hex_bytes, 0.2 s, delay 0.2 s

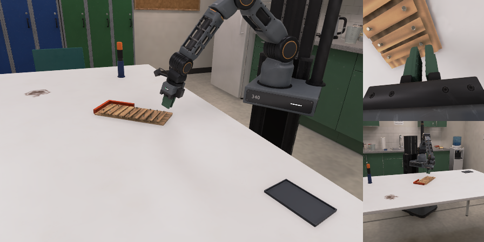R -45 408 1084, -27 95 15, 50 0 86, 10. Base. Camera 469, 1 41 91, 100 -3 0

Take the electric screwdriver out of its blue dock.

9268FF6AB83071B76DAB7800800800
